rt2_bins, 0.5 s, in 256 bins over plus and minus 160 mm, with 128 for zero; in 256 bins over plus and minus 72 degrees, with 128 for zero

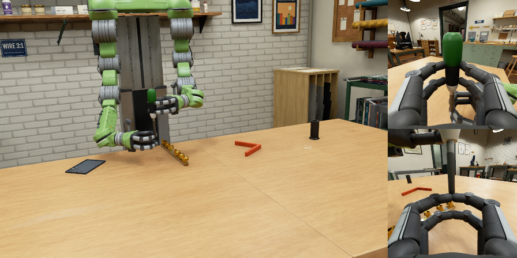R 554 -99 858, 64 77 0, 77 -64 0, 0, tips 18 -6 130, 18 6 130, -18 5 130, -18 -5 130. L 547 -98 997, 46 -89 1, -89 -46 -1, 21, tips 19 19 145, 18 -19 145, -18 -19 145, -18 19 145. Base. Camera 1858 -417 1242, -91 34 -25, 36 93 -5

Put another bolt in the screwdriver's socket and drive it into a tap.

0 128 128 128 128 128 128 255 128 122 132 128 136 134 128 136 135 128 120 134 128 128 128 128 128 128 242 128 128 128 128 128 128 128 128 129 128 128 128 128 128 128
